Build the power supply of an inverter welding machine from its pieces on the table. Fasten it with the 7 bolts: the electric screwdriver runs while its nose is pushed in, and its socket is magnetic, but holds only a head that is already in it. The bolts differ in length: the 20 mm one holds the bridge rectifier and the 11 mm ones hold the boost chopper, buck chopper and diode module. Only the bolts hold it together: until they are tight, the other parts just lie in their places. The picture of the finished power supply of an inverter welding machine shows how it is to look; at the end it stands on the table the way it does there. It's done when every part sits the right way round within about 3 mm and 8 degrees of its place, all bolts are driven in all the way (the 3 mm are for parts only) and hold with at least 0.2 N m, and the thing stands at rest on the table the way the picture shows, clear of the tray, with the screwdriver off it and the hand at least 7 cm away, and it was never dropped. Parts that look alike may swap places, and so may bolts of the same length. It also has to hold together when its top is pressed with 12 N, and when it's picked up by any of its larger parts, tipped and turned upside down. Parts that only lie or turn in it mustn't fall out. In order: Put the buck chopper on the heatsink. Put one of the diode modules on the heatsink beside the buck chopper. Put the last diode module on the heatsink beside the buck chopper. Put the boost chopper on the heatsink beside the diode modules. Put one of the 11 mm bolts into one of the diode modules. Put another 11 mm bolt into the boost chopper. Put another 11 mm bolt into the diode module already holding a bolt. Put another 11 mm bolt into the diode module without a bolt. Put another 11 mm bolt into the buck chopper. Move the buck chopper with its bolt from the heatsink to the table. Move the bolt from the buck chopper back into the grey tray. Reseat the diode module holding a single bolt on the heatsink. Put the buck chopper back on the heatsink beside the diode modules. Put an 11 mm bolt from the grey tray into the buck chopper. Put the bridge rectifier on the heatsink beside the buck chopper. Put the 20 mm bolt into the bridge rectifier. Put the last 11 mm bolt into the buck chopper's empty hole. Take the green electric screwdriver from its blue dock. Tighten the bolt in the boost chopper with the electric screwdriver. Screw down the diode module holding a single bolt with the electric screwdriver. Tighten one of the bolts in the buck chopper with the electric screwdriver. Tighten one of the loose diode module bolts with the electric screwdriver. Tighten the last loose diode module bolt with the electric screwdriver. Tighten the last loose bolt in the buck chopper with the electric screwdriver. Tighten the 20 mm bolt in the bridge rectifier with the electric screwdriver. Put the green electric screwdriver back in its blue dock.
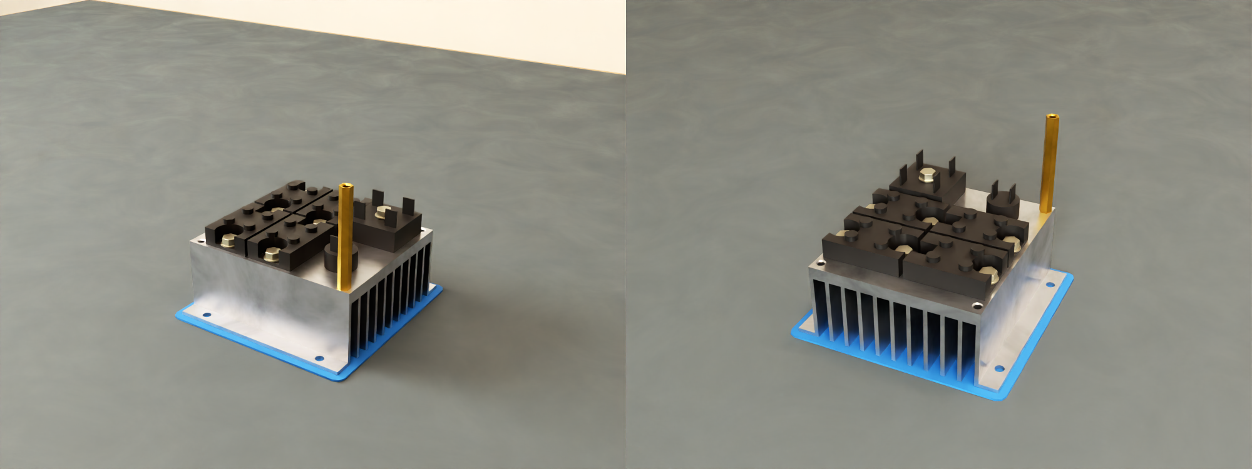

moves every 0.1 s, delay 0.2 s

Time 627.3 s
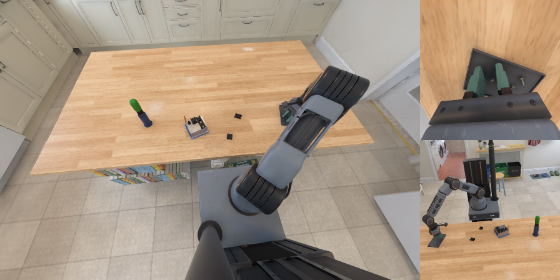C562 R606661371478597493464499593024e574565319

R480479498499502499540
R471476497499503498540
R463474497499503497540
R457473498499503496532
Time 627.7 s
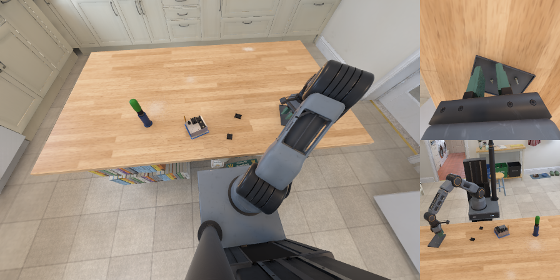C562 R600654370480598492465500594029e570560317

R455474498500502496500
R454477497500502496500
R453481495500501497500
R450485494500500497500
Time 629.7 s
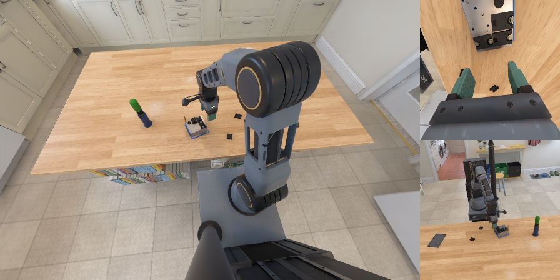C562 R493640361500600497457503590066e523540299

R470513499502499501500
R480511498
R489508499501500501500
R495505501
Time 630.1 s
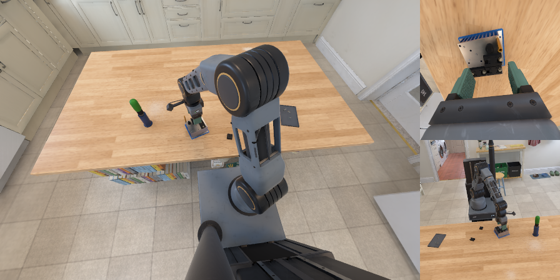C562 R477645360500600500456500590066e515544303

R499503501
hold
hold
hold
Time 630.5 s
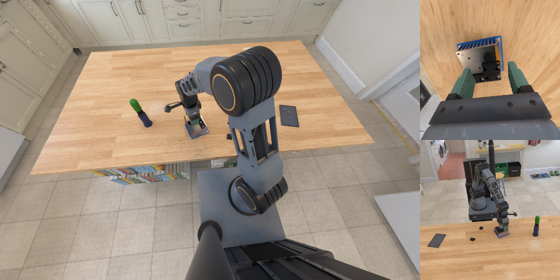C562 R475647360499600500456499590066e513545304

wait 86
R500501500500500500488
R500502500
R500505500
R500507500
R500508500
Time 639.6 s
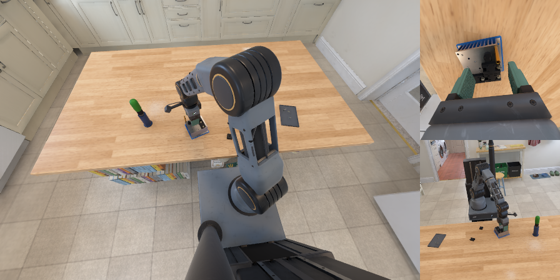C562 R475648360499600500456499590063e513545304

R500508500
R500507500
R500506500
R500504500
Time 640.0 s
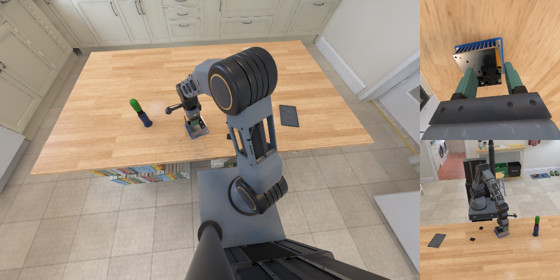C562 R475651360499600500456500590054e512547306

R500503500
R500502500
R500502500
hold
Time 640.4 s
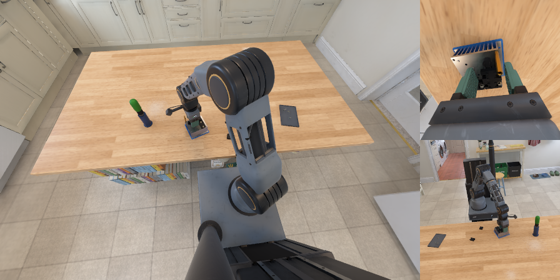C562 R475653360499600500456499590054e511547307

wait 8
R500500500500500500497
hold
hold
hold
hold
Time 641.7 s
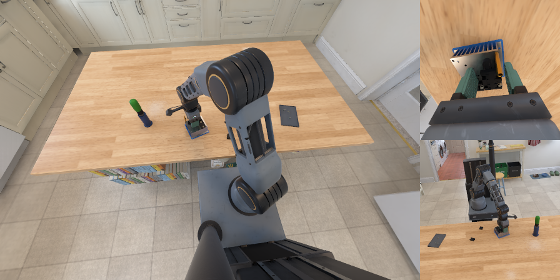C562 R475653360499600500456499590054e511547307

R500500500500500500497
hold
R500500500500500500497
hold
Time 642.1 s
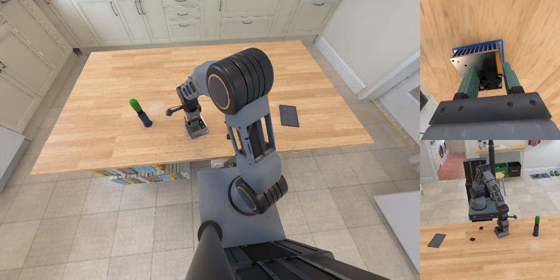C562 R475653360499600500456499590048e511547307

R500500500500500500497
hold
R501500500500500500497
hold
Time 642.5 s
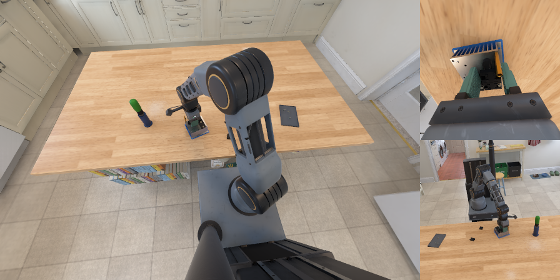C562 R475653360499600500456499590042e511547307

R501501500500500500497
R500501500
hold
hold
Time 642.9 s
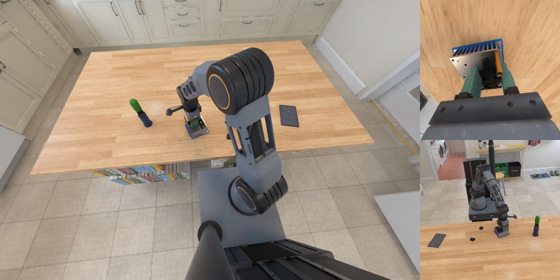C562 R475653360499600501456499590038e511547307

hold
hold
hold
hold
hold
hold
hold
hold
hold
hold
hold
R500501500
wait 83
R500501500499500500500
R500501500499500501500
hold
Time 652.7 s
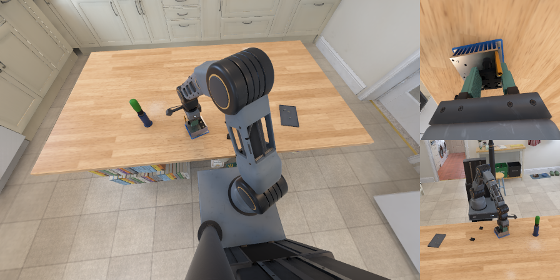C562 R475653360499600501456499590038e511547307

R500501500499500502500
R501500500499500502500
R501500500499500502500
R501500500499500502500
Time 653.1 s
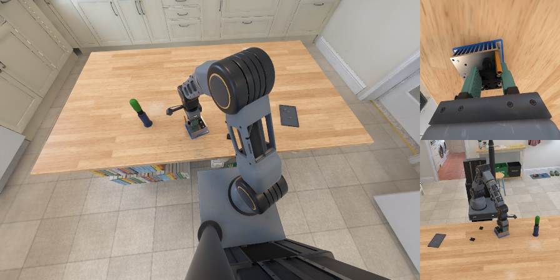C562 R475653360497600499456499590038e511547307

hold
R501500500500500501500
R500500500500500501500
hold
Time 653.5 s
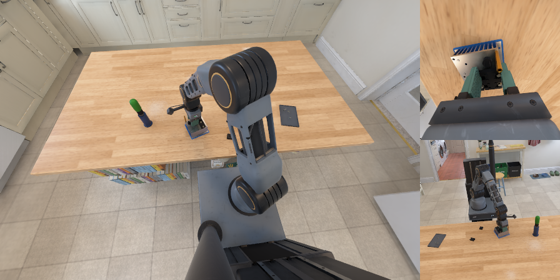C562 R475653360495600499456499590038e512547307

hold
hold
hold
hold
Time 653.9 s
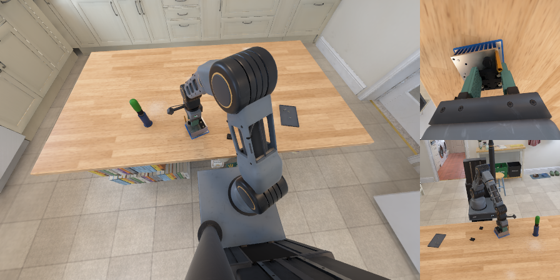C562 R475653360494600499456499590038e512547307

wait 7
R500501500
R500502500
hold
R500503500
hold
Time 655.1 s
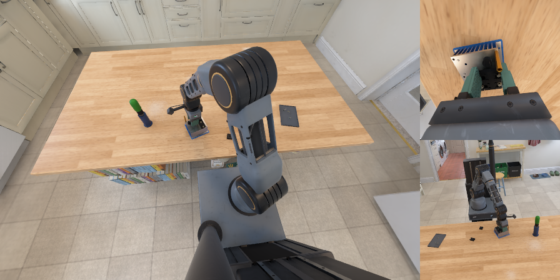C562 R475653360494600499456498590038e512547307

hold
hold
hold
hold
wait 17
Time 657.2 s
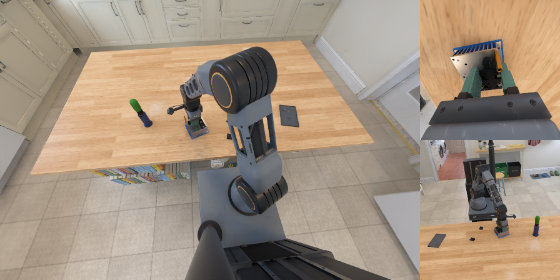C562 R475653360494600499456498590038e512547307

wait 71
R501502499
hold
R501501499499500500500
hold
hold
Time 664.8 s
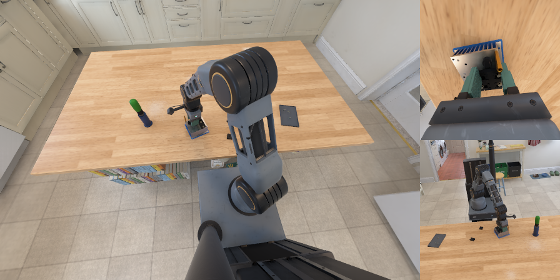C562 R475653360494600499456498590038e512547307

R501500499
hold
hold
hold
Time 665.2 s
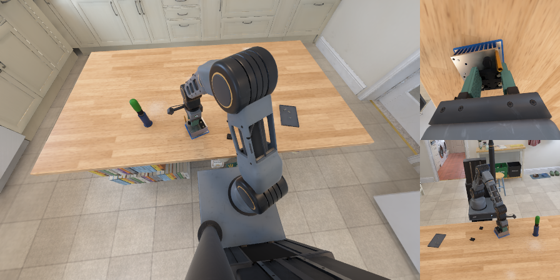C562 R476653360494600498456499590038e512547307

hold
hold
hold
hold
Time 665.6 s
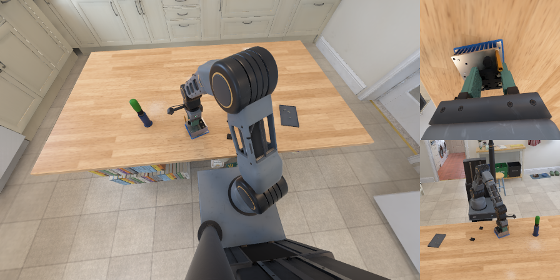C562 R476653360494600498456499590038e512547307

hold
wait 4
R501500500500500500518
hold
hold
